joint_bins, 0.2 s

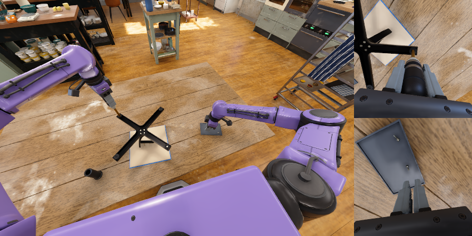R joints 73 71 77 107 -82 -69 -3, 435 -318 60, 3 11 -99, -87 49 2, 10. L joints 109 37 75 82 -41 -107 22, 573 190 325, 1 0 -100, 82 57 1, 34. Torso joints 806. Base. Camera 117 -19 750, 54 -15 -83, -27 -96 0

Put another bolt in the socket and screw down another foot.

124 123 124 121 122 136 122 27 128 128 128 128 128 128 128 0 128 128 128 128
